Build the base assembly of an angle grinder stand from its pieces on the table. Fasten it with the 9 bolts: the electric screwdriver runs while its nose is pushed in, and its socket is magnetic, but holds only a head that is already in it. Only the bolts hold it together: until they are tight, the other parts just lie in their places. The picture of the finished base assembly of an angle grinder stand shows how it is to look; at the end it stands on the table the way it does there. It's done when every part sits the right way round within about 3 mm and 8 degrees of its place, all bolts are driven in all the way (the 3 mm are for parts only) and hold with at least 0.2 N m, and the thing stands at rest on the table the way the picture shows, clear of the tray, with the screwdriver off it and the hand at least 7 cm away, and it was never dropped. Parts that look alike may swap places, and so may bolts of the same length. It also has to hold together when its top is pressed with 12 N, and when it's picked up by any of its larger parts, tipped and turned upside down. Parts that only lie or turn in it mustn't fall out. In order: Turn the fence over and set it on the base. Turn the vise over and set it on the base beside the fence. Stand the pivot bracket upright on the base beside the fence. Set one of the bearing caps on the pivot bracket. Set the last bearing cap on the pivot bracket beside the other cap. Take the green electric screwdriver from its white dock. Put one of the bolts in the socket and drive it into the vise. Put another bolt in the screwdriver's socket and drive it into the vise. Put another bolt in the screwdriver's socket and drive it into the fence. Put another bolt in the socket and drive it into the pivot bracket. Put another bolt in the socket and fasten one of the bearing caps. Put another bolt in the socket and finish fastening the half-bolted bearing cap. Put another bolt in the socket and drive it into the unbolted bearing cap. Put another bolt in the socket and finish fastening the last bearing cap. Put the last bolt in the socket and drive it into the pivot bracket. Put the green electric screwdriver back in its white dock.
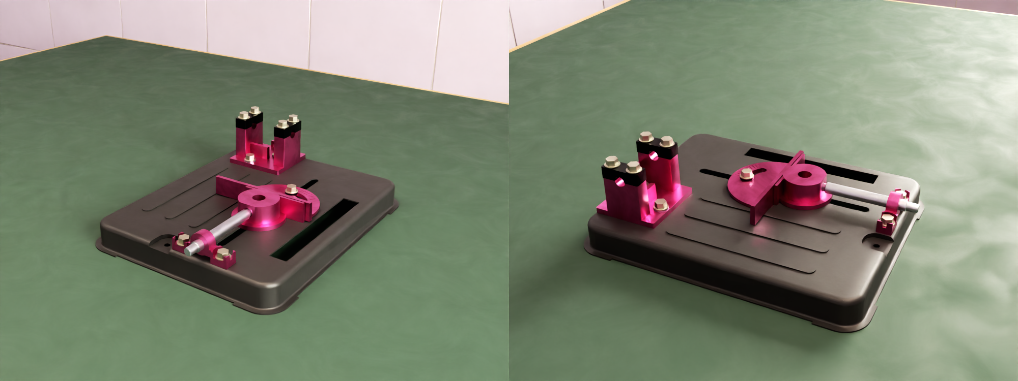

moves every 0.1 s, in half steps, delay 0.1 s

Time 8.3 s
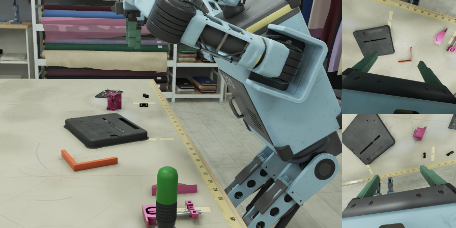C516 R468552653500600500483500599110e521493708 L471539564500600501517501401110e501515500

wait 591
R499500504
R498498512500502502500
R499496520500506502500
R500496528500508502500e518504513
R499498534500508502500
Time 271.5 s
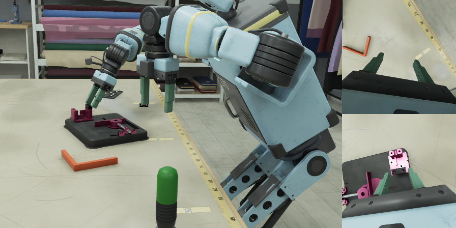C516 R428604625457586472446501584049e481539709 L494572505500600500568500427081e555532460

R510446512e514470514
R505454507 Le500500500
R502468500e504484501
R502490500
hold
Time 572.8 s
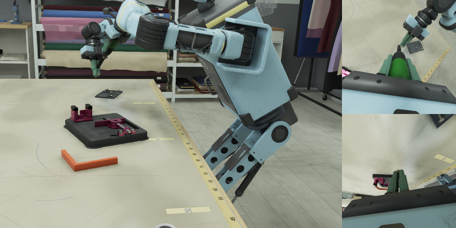C516 R420591702521584450577517562005e467549780 L437558677454572552564486576036e487531576

R499480480494508489500
hold
R502504498 L500504498
hold
hold
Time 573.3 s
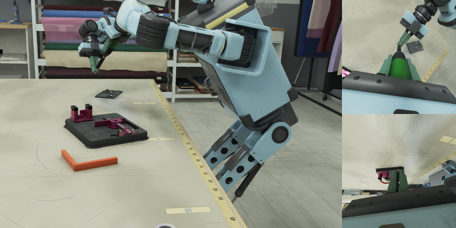C516 R420587697525579444582513555005e465547777 L437558677454572552564486576036e487530576

R500500500
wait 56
L502502502
L503506507
L501506506
R500498500 L499504504
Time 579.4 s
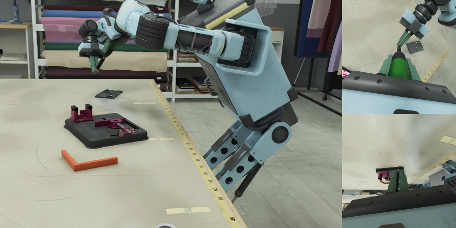C516 R420587697525579445582513555005e465547777 L437559678454572552564486576036e486530577

L498504502
L497502504
L497502504
L498502502
L498502500495508507500
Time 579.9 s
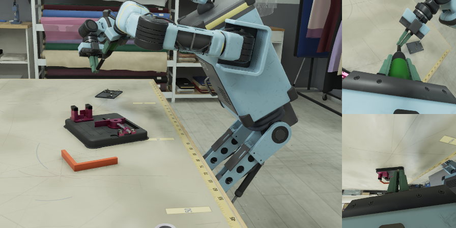C516 R420587697525579445582513555005e465547777 L436560679454572552564486576036e486531578

L500502500488520516500
L500500500476538527500
L500498500464554537500
L500500500461562545500
L500500500461562545500
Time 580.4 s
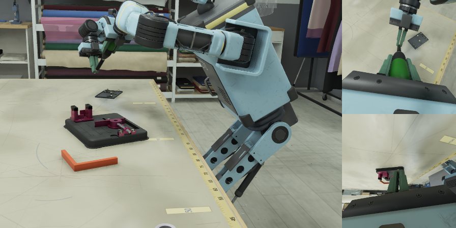C516 R420586697525579445582513555005e465547777 L436561679454572552585518550036e486530578

L500498500459562545500
L500498500459562545500e504478501
Re500506502 L500498498461564545500
L498498498459564545500e504486501
L500500500459562545500
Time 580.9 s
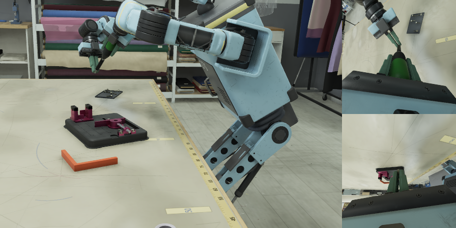C516 R420587697525579444582513555005e465547777 L436561679455572553577561483036e487527577

L498492500461562547500
R502502502500500500500 L502500500459562545500
R500500500 L500498500459562545500e504482503
L502500500473542531500
L502500500490516513500
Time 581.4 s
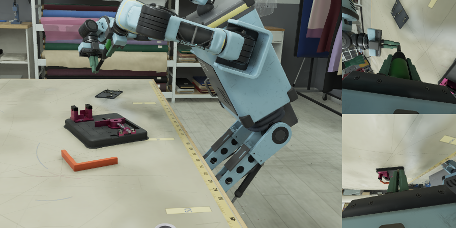C516 R420586697525579444582513555005e465547777 L435561679454572552522566428036e488523578

hold
hold
hold
hold
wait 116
R500500500500500500514
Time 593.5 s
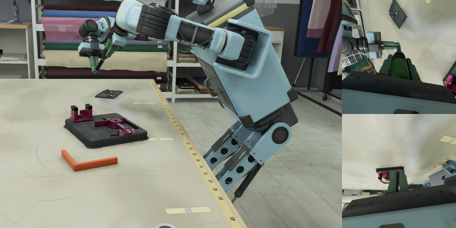C516 R420586697525579444582513555005e465547777 L435561679454572552518565427036e488523578

R500502500500500500506
hold
R499496504 L500498500500500500500
R497490508
R493484517502500502500 L500496498
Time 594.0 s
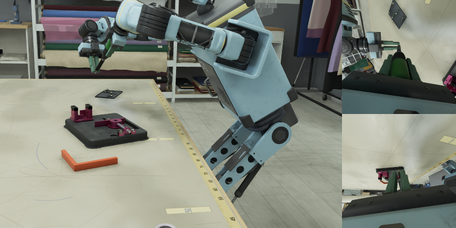C516 R420586697525579444582513555011e465547777 L436561679454572552518565426036e488523578

R494480527503496505500 L501494494500500500500
R498488540505490511500 L499492480497498495500
R505506549509482520500 L495488463493498491500
R514526555514476526500 L488482442490496486500
R520542559518470529500 L483480423485492480500
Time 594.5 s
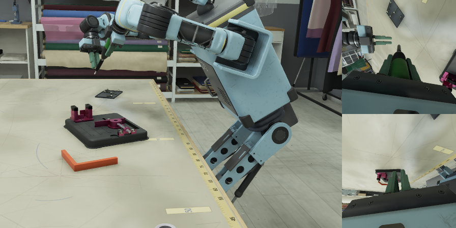C516 R419584706522583449577517562011e468545781 L435560675457575550521562425036e489522576

R523552564520466531500 L479482408481490475500
R523554568520464531500 L476488402479490475500
R519556567522464527500 L474492399477490475500e509484495
R517558567525464526500 L476496400477490475500
R515558561523466524500 L476498402477488475500
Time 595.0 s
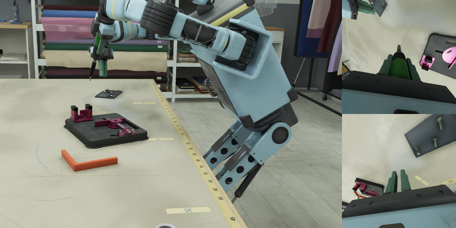C516 R424598723509595470547522585011e476547792 L429557650472590533539542418036e492519573

R515554553519470519500e525502524 L476502400475488474500
R511550536516478512500 L476508402475490476500
R505546519511486508500 L475512405477488478500
R503540507 L479522418479490481500
R500526500 L487532437482492485500
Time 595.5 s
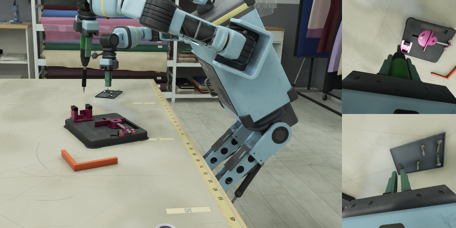C516 R427612735499599488522512597011e481549798 L423558624492599511554513417036e491517576

R500512498500500502500 L494544459487494490500
R502504498 L497552477
L499552490496500499500e499518492
L499546496498500500500
L498532500
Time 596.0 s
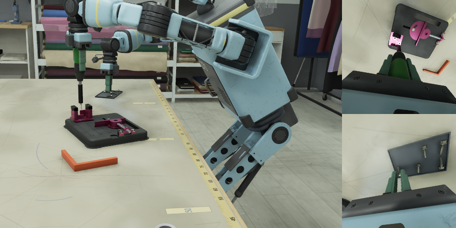C516 R428616735498599488521512597011e481551798 L421571613500600501558501419036e489522577

L498520500
R500500500 L500512498
hold
L500498500
hold
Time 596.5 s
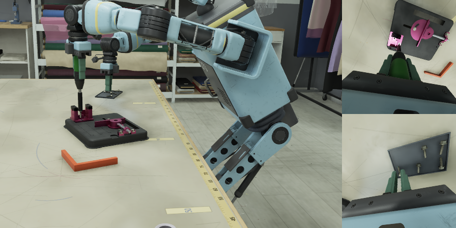C516 R428616735498599488521512597011e481551798 L421576613500600501558501419036e488525576

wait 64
L504500501
L506502501
L504504501
L502506500
L500506500
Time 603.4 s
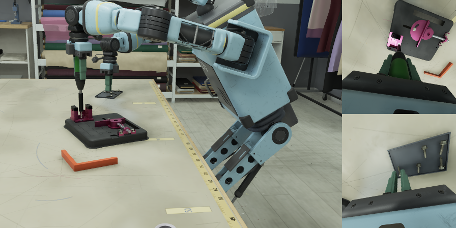C516 R428616735498599488521512597011e481551798 L421577613500600501558501419036e488525575

L500506500
hold
L500500500
hold
L500500498
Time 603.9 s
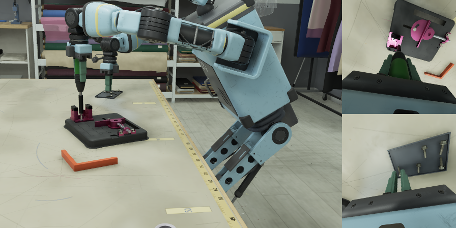C516 R428616735498599488521512597011e481551798 L421579613500600501558501419036e488526575

L502500498
L504500501
L502500502
L499500504
hold
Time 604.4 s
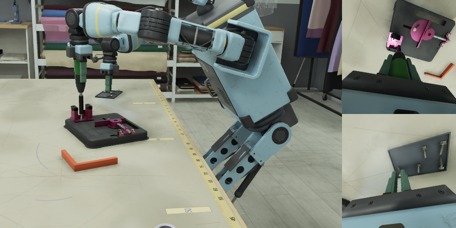C516 R428616735498599488521512597011e481551798 L421579613500600501559501419036e489526574

L498500502
L498500500
L498500498
L500498498
L502500498
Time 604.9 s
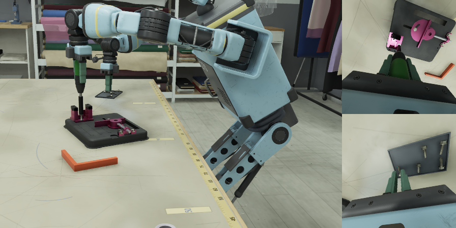C516 R428616735498599488521512597011e481551798 L421580613500600500558500419036e488526575

L502504500
L502508500
L500510502
L500510500
L500508500
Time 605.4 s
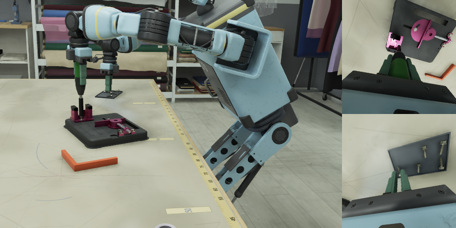C516 R428616735498599488521512597011e481551798 L421582613500600501559501419036e488527575

L500508500
L500508500
L500498500
hold
hold
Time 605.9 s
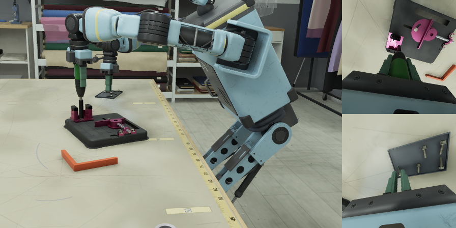C516 R428616735498599488521512597011e481551798 L421583613500600501559501419036e488528574

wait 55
L500502500
L500506500
L500510500
L498516500
L498516498
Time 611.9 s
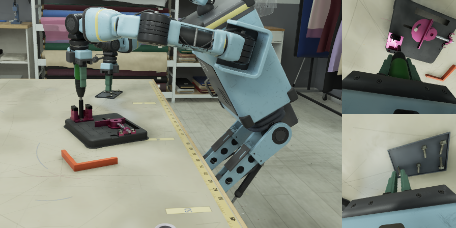C516 R428616735498599488521512597011e481551798 L421584613500600501559501419036e488528574

L498516498
hold
hold
hold
L500514500
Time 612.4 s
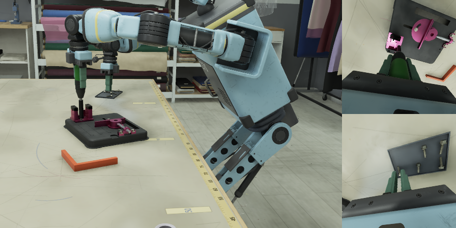C516 R428616735498599488521512597011e481551798 L421585613500600501559501419036e488529575

hold
hold
L500514498
hold
L500514498
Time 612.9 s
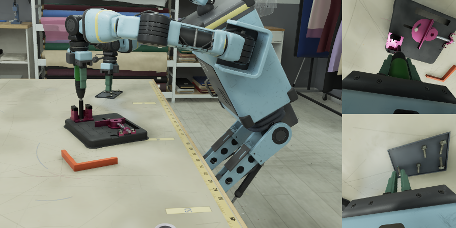C516 R428616735498599488521512597011e481551798 L421585613500600501559501419036e488529574

hold
L498516500
hold
hold
hold
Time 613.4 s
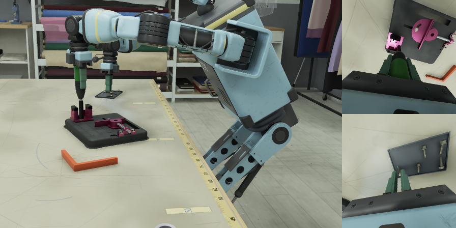C516 R428616735498599488521512597011e481551798 L421585613500600501559500419036e488529575

hold
L500516498
hold
hold
hold
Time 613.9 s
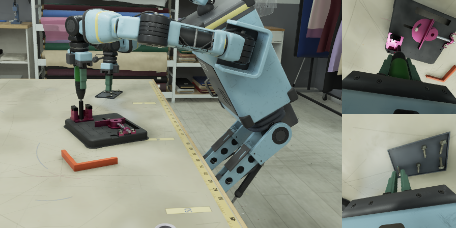C516 R428616735498599488521512597011e481551798 L421585613500600501559501419036e488529574

L500516500
hold
L500516498
L500516498
hold
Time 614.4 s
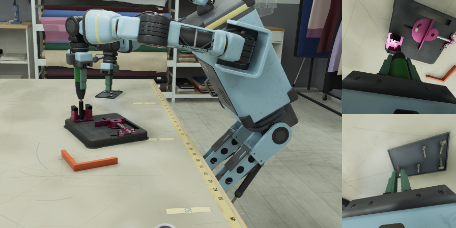C516 R428616735498599488521512597011e481551798 L421586613500600501558501419036e488529574

L500516500
hold
hold
hold
hold
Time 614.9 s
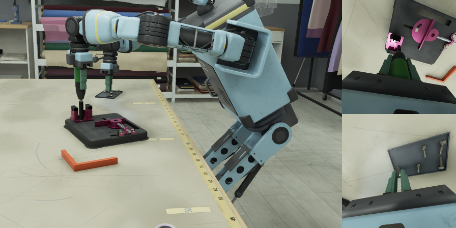C516 R428616735498599488521512597011e481551798 L421586613500600500559501419036e488529574

hold
hold
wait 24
R498508498500498500500 L500510500
R499514496 L500506500
R499522496500496500500 L502494500
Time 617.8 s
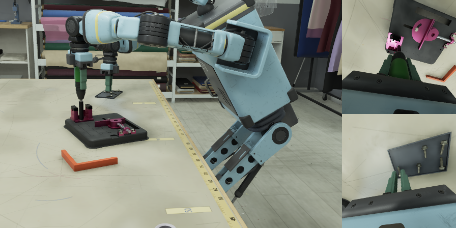C516 R428617735498599488521512597011e481551798 L421586613500600500558501419036e488529574

R499524496500494502500 L502482500
R500522498 L500468500
R502516498500498500500 L500446502
R502512500 L499436506
R502508500500500500503 L498432512502500500500
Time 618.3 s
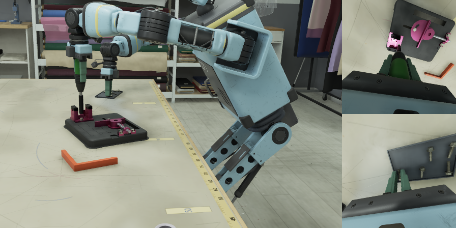C516 R428622734498599488517513598011e481553797 L421577614500600501558501419036e488526575

L501432524505500505500
R502500500500500500486 L508442540509500509500
L521458566516500514500e514478486
L530474587521500519500
L530478599527500522500
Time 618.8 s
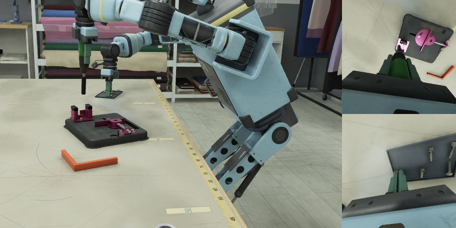C516 R428623734498599488517513598003e481554797 L424563626491599510558513420036e490520576

L528482601529500522500
R500498500 L530480603529500524500e508498489
R500494500 L534478604527500524500
R499484496498502500500 L535480604527500524500
R495472489496506497500 L534484604529500524500
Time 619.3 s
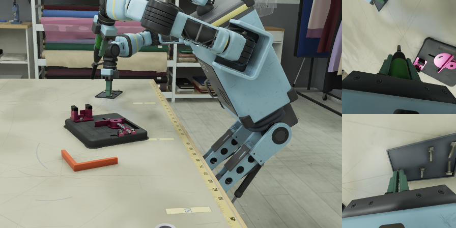C516 R428622734498599488518513598005e481554797 L432558654470589534551545427036e492519572

R491458477491514491500 L528488599527500522500e494498513
R487448464486522486500 L521492592525500520500
R485446449481530481500e477486476 L511500576518502517500
R480444441477536476500 L500510557512502512500
R480444441477538475500 L493514537507500505500
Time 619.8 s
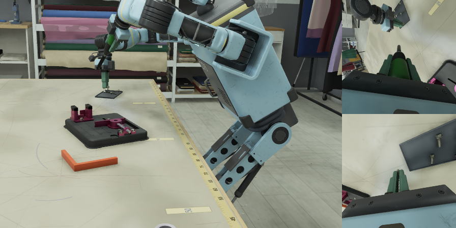C516 R425609724506597475538521590005e477551793 L438556678455574551541567438036e490518576

R484446443478538471500 L489516521
R484442441480536471500 L491506507
R483444439480534469500
R482448441482532469500
R483454447486528472500
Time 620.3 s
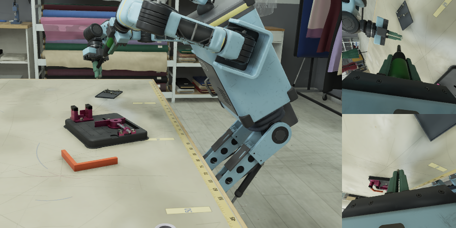C516 R420594708520586453572520566005e470550784 L436559681454572552540569440036e488520580

R487466462491520480500e481490475
R493476477494512487500
R497488492
R498494498
R500500500498500500500
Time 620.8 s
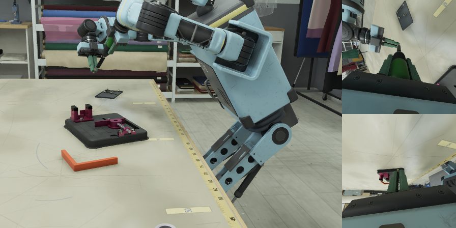C516 R417587701525580445582513555005e465548778 L436559681454572552540569440036e488521580

hold
R500502502500500500500
hold
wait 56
L500498500
L493502503
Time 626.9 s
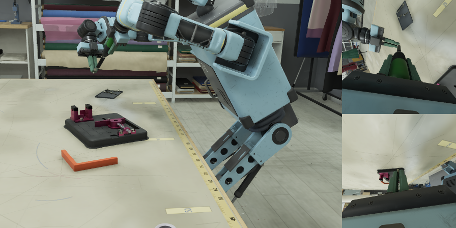C516 R417587701525579444582513555005e465549778 L436559681454572552540569440036e488521580

L487504504
L490504503
R500498500 L495502503
L497502504
L497504504
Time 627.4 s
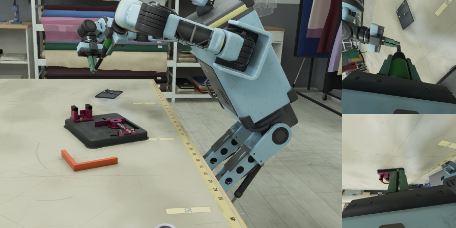C516 R417587701525579444582513555005e465549778 L434560682454572552540569440036e487522581

hold
L498500502502498500500
L500500502507488493500
L500500502514476484500
L500500500526460471500e498502500
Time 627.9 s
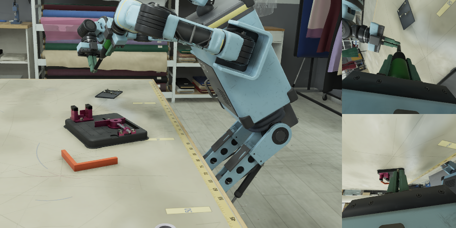C516 R417587701525579444583513555005e465549778 L433561683454572552544569443036e486522582

L500500500536446461500
L500500500541438455500
L502504500541436453500
L500500500541436455500e498508500
L500500500541436455500
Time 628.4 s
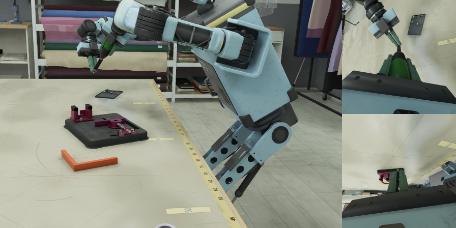C516 R417587701525579444582513555005e466548778 L433561683454572552583555497036e485525582

L500498500539436455500
L500500500539438455500
L500500502539436455500e497508504
L500502502539436455500
L502500502539436455500
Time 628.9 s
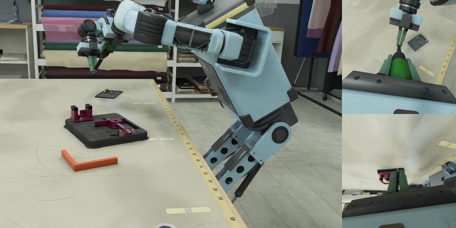C516 R417587701524580444582513555005e465548778 L433561683454572552579507561036e485528582

L500498500538440459500
L500502502522464473500
L500502502508488489500
L502500502
hold
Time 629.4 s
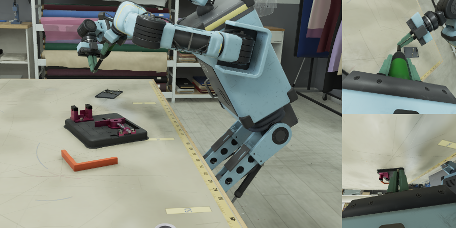C516 R417586701525579444582513555005e465548778 L433561683454572552546469584036e484531583

hold
hold
hold
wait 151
R500502500500500500515
R500502500500500500506
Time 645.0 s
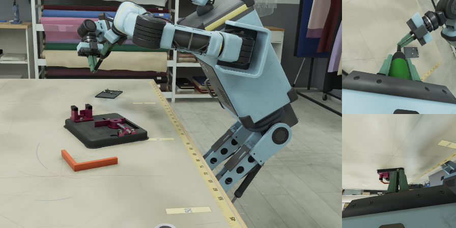C516 R417587701525579444582513555005e465549778 L433562684454572551546470584036e484531583

hold
hold
R500496500
R499490508
R495484518 L498496498
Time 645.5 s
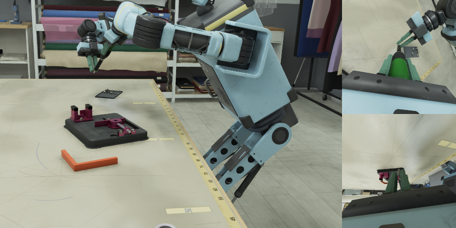C516 R417586701525579444582513555011e465549778 L433561683454573552546469583036e484531583

R496480530503498505500 L499496496
R500484542507492507500 L500494488496500497500
R506500557512484514500 L498494469491500493500
R514518569518478519500 L493494450488500488500
R525534578523474522500 L490496432480498483500e510478485
